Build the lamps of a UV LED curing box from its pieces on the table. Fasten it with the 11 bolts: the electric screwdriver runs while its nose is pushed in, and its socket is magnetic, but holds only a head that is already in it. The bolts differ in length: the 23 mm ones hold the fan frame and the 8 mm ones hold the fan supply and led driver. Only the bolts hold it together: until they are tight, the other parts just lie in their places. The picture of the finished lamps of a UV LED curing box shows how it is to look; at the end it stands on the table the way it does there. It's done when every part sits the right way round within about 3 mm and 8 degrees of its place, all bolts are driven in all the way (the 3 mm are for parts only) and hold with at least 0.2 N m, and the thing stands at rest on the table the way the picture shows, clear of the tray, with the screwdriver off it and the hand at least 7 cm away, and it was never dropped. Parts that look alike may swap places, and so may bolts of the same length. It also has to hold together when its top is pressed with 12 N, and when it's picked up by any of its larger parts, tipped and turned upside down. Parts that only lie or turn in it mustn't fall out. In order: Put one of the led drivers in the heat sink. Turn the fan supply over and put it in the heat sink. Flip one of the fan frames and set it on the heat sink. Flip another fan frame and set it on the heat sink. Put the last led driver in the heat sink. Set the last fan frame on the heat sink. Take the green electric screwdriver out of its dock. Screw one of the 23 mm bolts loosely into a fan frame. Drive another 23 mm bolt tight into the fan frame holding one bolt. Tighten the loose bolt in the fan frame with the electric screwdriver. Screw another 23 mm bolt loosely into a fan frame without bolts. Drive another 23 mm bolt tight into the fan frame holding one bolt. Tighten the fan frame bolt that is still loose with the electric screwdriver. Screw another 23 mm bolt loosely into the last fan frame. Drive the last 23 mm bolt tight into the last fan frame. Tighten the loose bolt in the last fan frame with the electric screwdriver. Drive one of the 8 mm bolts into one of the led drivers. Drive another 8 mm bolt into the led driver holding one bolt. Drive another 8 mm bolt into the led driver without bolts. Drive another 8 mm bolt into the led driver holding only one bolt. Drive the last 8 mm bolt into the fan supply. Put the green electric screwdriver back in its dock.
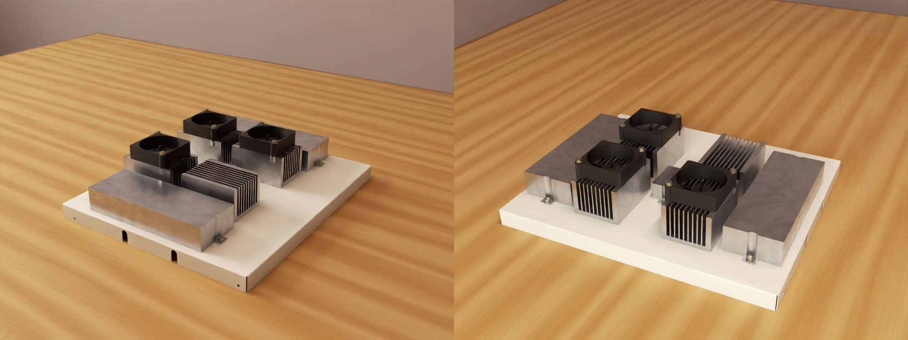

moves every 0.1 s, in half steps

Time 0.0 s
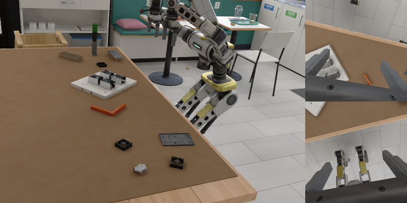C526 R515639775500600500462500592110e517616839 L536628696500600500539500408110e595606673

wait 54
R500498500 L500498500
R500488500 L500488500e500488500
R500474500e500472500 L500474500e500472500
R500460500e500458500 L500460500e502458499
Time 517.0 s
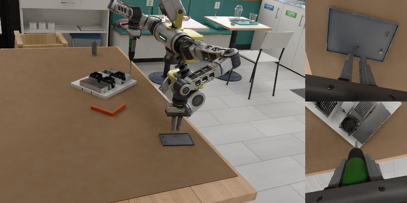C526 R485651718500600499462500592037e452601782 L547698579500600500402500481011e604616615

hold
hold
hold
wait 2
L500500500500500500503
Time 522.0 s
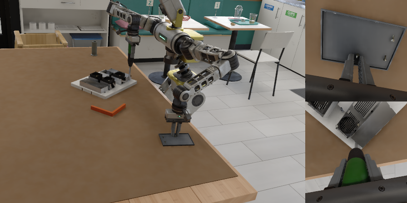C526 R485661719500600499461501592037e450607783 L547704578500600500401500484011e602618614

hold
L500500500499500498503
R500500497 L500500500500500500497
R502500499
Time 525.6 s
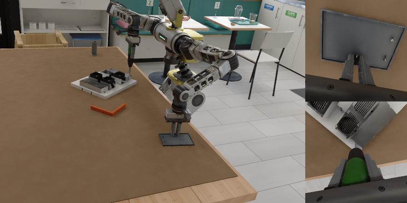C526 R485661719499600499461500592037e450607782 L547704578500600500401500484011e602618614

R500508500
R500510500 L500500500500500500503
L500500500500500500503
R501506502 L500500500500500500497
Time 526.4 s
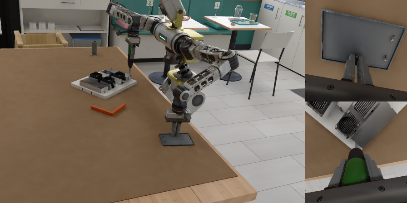C526 R485662719499600499461500592037e450607782 L547704578500600500401500484007e602618614

hold
hold
hold
hold
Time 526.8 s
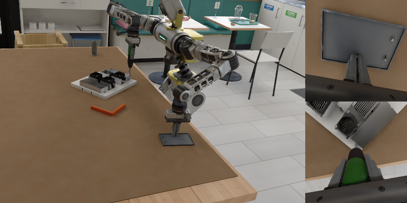C526 R485662719499600500461500592037e450607782 L547704578500600500401500484002e602618614

hold
hold
hold
hold
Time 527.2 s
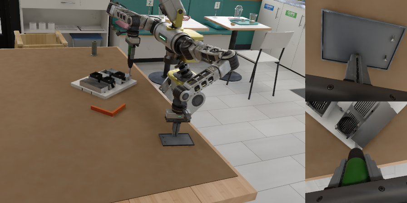C526 R485662719499600500461500592037e450607782 L547704578500600500401500484002e602618614

R501506502
L500498500
L499494498
R500506500 L497488500
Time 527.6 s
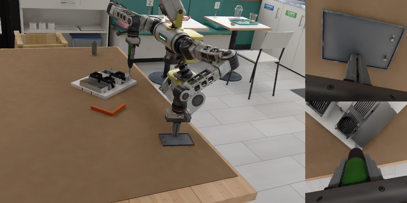C526 R485663719499600499461500592037e450608782 L547704578500600500401500484002e602618614

L500484500
L501484502
L500488500
L500494500
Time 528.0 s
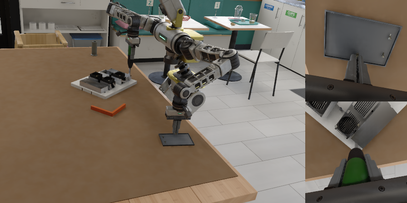C526 R485663719499600500461500592037e450608782 L547701578500600500401500484002e603617614

L500498500
hold
hold
hold
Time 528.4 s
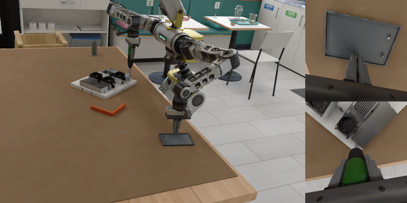C526 R485663719499600500461500592037e450608782 L547700578500600500401500484002e603617614

hold
hold
hold
hold
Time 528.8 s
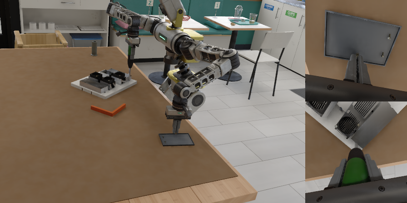C526 R485663719499600500461500592037e450608782 L547700578500600500401500484002e603617614

hold
hold
hold
hold
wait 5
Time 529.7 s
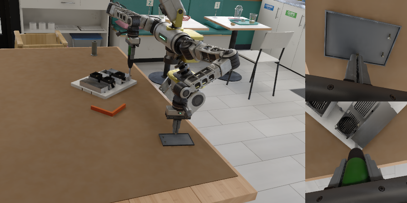C526 R485663719499600500461500592037e450608782 L547700578500600500401500484002e603617614

L498500501500502500500
R501502502 L492498512503510503500
R501498502 L481496524508520506500
R501490502 L467492544515536511500
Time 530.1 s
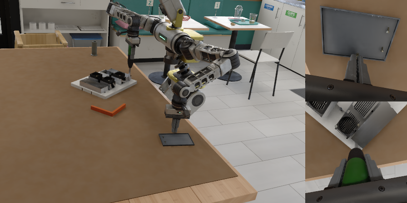C526 R485663719499600499461500592037e450607782 L546700580499600502401499490002e603617615

R501482502 L454488563520550514500
R502464499e507478502 L448486574524560519500
R499450493 L445488577525562523500
R496442480 L443488578523562527500
